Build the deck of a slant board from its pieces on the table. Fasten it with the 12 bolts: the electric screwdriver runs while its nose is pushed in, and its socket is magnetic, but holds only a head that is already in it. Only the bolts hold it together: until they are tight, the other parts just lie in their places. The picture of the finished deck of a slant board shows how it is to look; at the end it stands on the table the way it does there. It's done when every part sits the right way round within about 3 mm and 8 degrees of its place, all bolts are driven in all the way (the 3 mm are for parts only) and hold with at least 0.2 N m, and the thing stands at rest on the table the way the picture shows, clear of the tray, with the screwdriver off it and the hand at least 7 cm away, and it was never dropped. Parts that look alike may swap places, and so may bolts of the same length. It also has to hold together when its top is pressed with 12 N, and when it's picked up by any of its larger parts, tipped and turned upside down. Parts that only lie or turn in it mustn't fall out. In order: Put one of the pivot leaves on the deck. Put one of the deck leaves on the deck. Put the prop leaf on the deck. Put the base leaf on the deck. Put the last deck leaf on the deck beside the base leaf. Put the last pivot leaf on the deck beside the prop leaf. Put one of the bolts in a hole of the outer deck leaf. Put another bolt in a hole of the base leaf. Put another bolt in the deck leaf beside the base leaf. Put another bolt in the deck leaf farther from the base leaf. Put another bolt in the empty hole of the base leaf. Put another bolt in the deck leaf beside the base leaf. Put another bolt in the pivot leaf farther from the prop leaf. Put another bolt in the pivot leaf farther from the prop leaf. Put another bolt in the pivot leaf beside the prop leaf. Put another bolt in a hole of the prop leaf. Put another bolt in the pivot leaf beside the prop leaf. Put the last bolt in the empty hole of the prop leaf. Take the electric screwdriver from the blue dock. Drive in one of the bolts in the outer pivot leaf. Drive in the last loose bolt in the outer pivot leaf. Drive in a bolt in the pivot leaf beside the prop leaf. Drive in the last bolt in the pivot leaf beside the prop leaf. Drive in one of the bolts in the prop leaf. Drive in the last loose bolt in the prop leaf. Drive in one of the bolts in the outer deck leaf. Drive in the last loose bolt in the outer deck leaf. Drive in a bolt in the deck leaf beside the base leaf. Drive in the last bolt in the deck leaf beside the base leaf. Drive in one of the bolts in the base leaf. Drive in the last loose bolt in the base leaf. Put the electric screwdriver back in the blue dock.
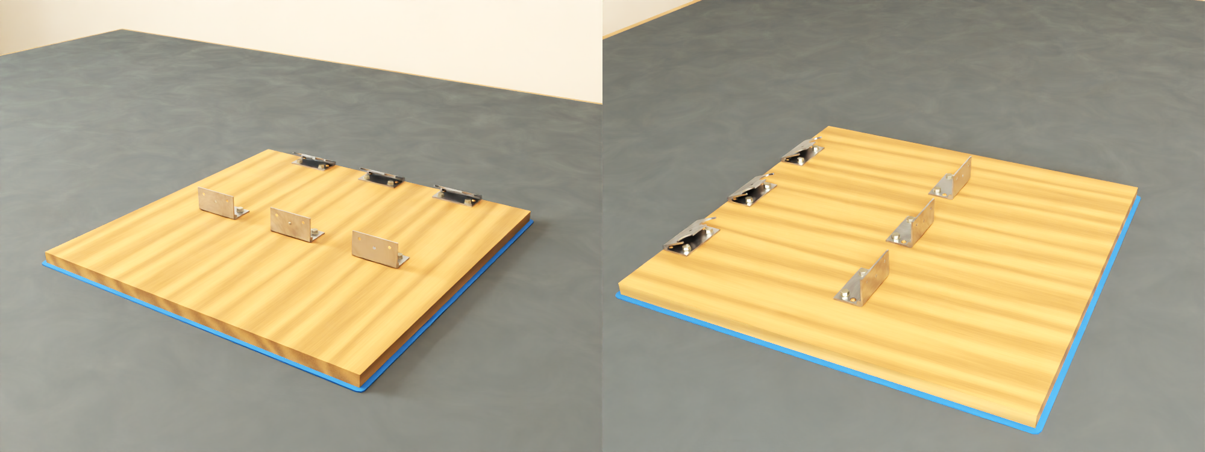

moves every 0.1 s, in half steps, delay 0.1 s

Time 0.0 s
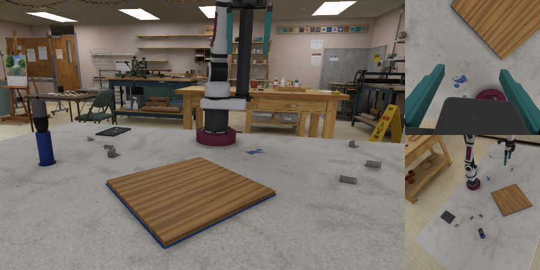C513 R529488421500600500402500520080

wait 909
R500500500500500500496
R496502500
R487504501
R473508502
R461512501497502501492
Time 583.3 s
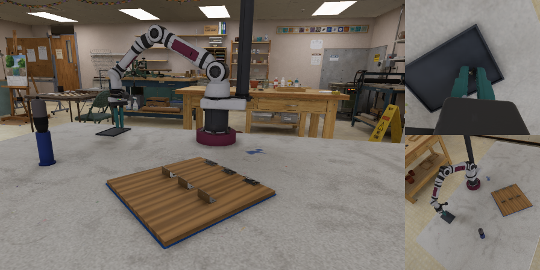C513 R399568546500600500575500566011

hold
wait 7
R499504497
R499506497
R500508500
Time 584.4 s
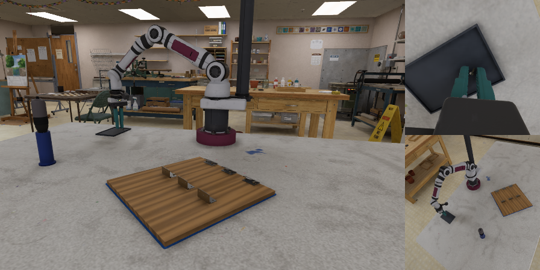C513 R398569546500600500575500566011

R499510502
hold
R500504500
hold
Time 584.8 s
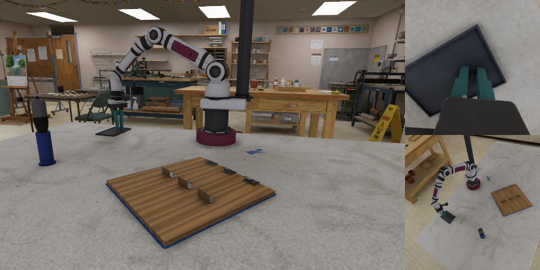C513 R398571546500600500575500566011

R500500500499500502497
hold
R500500500500500500508
R500500500501500498497
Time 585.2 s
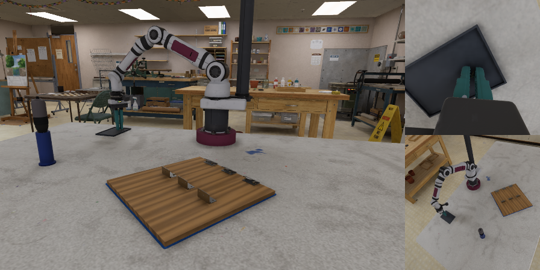C513 R398571546500600500575500566008

hold
R501500498500500500497
R500500500
hold
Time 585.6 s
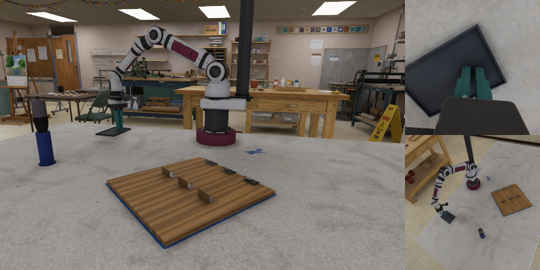C513 R398571546500600500575500566006

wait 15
R500498500
R500496500
R495496496
R491496490
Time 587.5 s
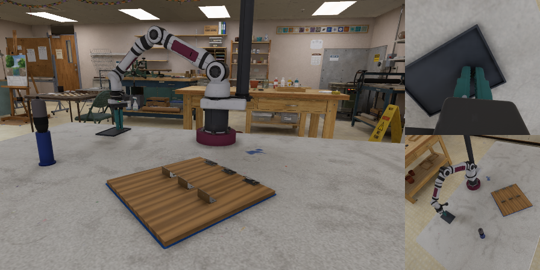C513 R398570545500600500575500566006

R491500492
R493504495
R497506497
hold
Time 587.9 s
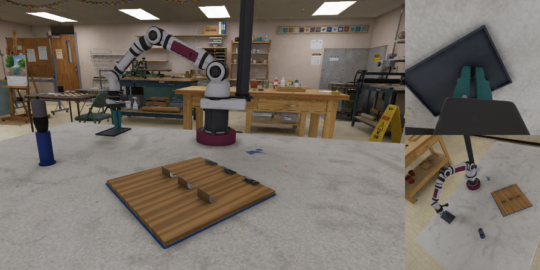C513 R397571544500600500575500566006

R500502500
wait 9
R500502500500500500505
hold
hold
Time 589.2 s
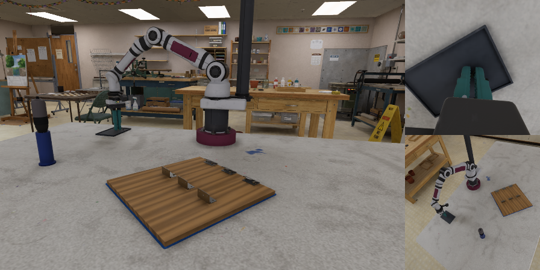C513 R397571544500600500575500566011

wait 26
R500498500
R500496500
R501494498500504500500
R502492494502510501500
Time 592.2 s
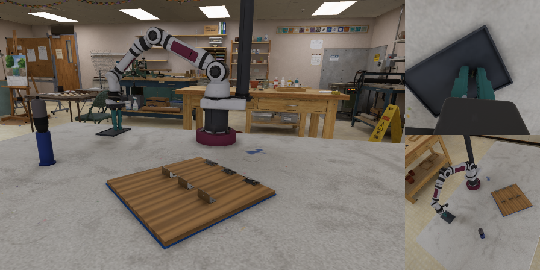C513 R397570544500600500576500565011

R506492492504518502500
R507492490505522504500
R507494490505524504500
R506498492504522502500
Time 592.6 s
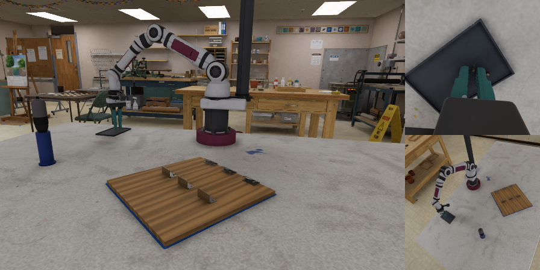C513 R398569542498600503584500554011

R505502493502514501500
R503506497
R500506500500502500500
R500506500
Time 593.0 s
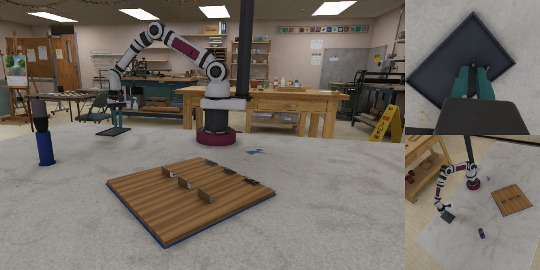C513 R398569541497600505589500547011

hold
hold
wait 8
R500502500
R500504500
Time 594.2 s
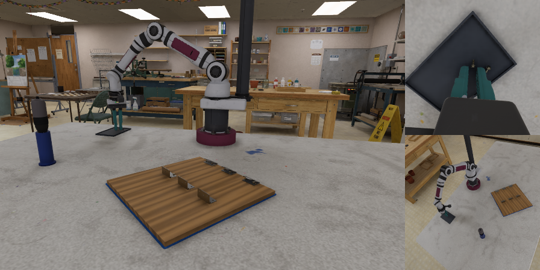C513 R398570541498600505589500546011

R500504500498500499500
hold
hold
hold
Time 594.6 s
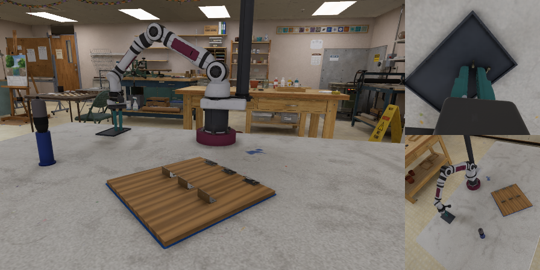C513 R398570541498600504589500546011

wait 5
R500500500500500500497
hold
R500500500500500500508
hold
R500500500500500500497
R500500500500500500497
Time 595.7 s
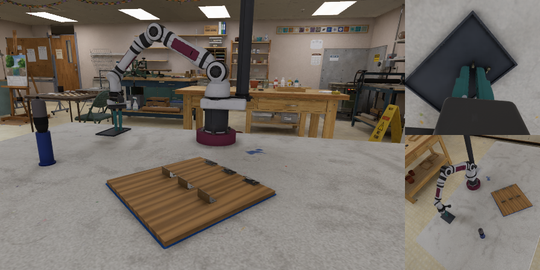C513 R398570541498600504589500546009

hold
hold
hold
hold
R500500500500500500508
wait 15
R500494500
R500486500
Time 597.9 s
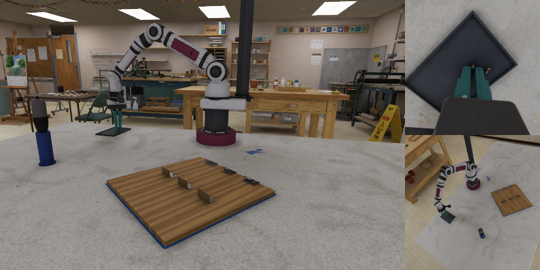C513 R398570541498600504589500546005

R500478496500498500500
R500476489501494498500
R501480477501488494500
R503484462502480490500
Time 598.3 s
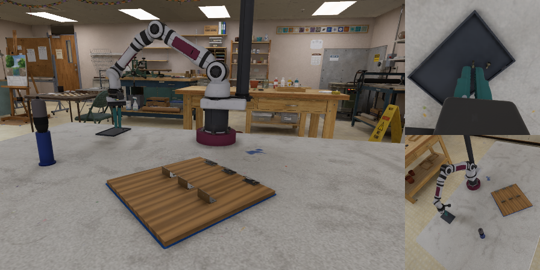C513 R398566539499600505587499549005

R506484446504472486500
R507484431504464484500
R511482418506456481500
R516480407507450479500
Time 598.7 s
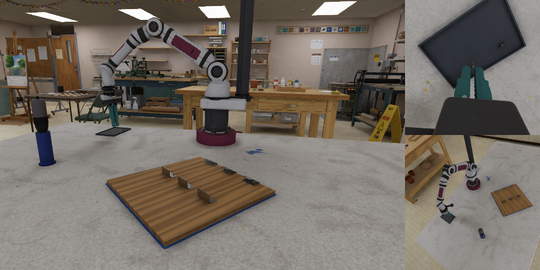C513 R400562526507599509572489568005

R522480403508446477500
R525482404508446475500
R529484406510446476500
R531484407512444477500
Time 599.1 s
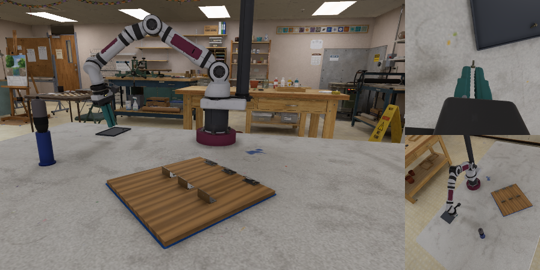C513 R404558505518596521537473589005

R535486408512442477500
R538488410514442478500
R543490410516442478500
R542490411516444478500
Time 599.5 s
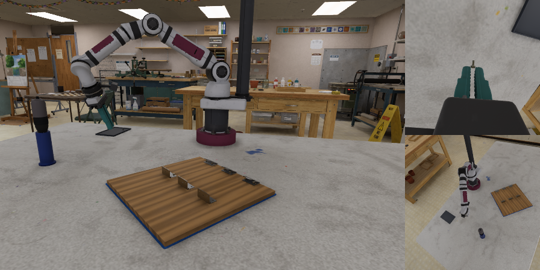C513 R412554485520589540490461592005

R545490415518442479500
R548494418519442482500
R547494420520442483500
R548494423520442483500
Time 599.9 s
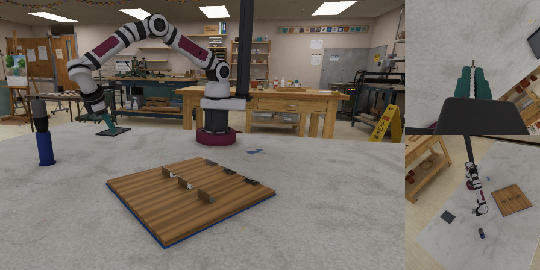C513 R422552466509580559447454571005

R549494425520442484500
R551496426521442485500
R551498426523444488500
R554500425523444488500
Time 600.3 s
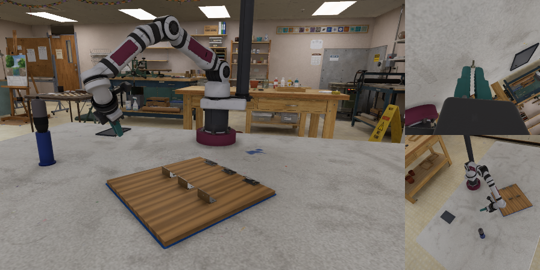C513 R433551450488569572418453532005

R555500426524442489500
R557502427524442490500
R556504428523442492500
R558508429525442493500
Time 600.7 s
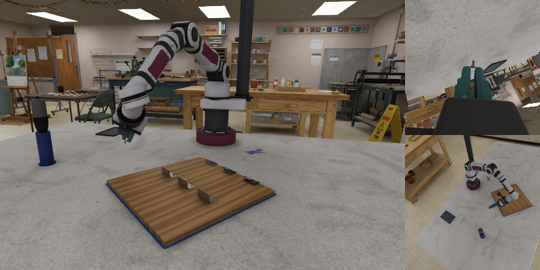C513 R445551433461557572411458485005

R563510429526442496500
R567510429526440496500
R569510429526440496500
R572512433525442498500
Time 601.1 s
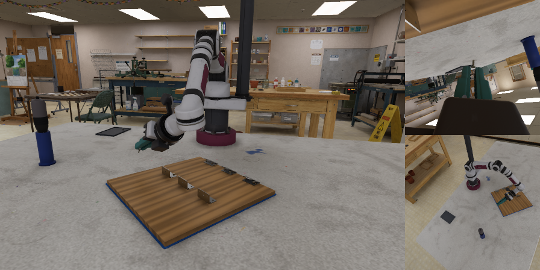C513 R460553417432545558427469439005

R577512435524442499500
R579514438524442499500
R580516440523444501500
R577516446523448503500
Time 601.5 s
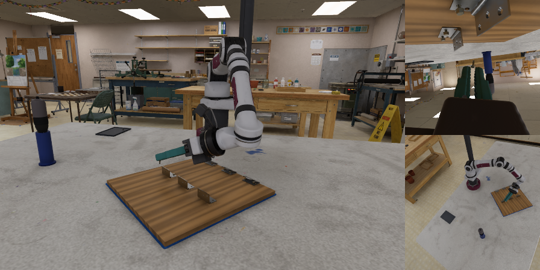C513 R477555403412536532461484409005

R569514455518454503500
R557514468514462502500
R542514477511474500500
R529516484508482501500
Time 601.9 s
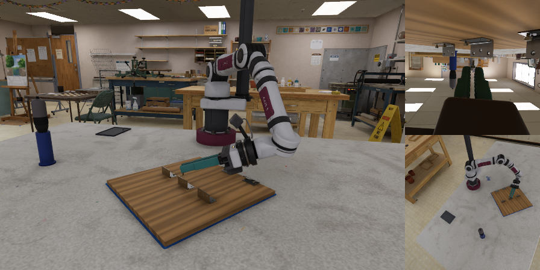C513 R491558394405531507492496400005

R515518491
R503518497
R500514500
R500510500500498500500
